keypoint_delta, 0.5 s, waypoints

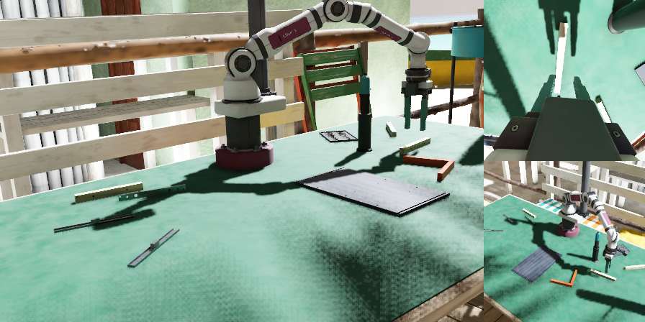R 515 329 1525, 0 100 0, -72 0 69, 38. Camera 396, -1 26 96, 100 5 0

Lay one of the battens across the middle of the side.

R502522475499500496501501498
